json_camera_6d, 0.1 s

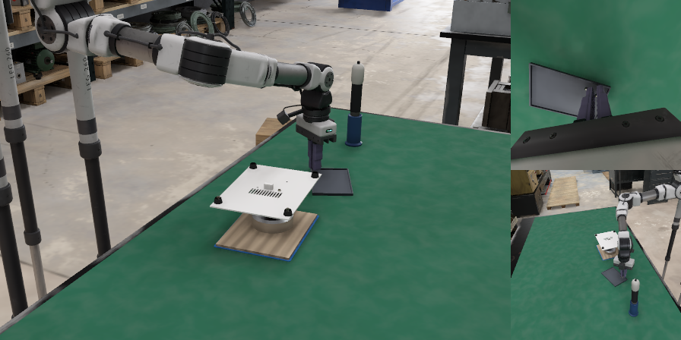R 149 -15 1624, 2 92 40, -48 -35 81, 6. Base. Camera 670, -1 -92 -40
{"arm": {"position": [0.149, -0.015, 1.624], "rotation": [-0.878, 0.206, -0.433, -0.479, -0.345, 0.807], "gripper": 0.006}, "base": [0.000, 0.000, 0.000]}

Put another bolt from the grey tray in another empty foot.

{"arm": {"position": [0.132, -0.022, 1.630], "rotation": [-0.878, 0.204, -0.434, -0.479, -0.348, 0.806], "gripper": 0.005}, "base": [0.000, 0.000, 0.000]}
